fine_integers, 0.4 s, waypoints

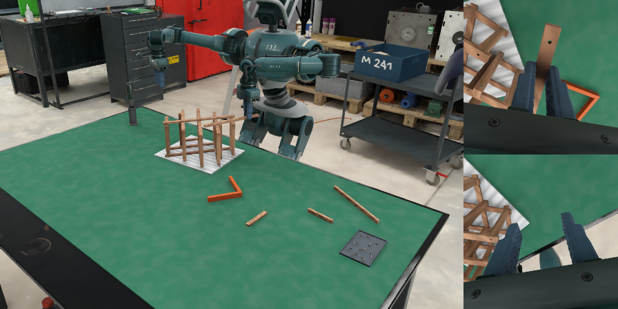R 441 -340 271, 1 0 -100, -35 -94 0, 46. L 404 159 226, -1 1 -100, 36 93 0, 13. Base. Camera 1642 1116 821, -69 -58 -44, -65 76 1
44057,-34034,27103,-30888,5575,-104,4619,40441,15864,22553,-5793,-30788,-69,1302,0,0,0

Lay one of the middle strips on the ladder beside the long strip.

44070,-34018,27107,-30873,5570,-96,4619,41806,7049,20610,-8446,-30240,2,0,1,0,0
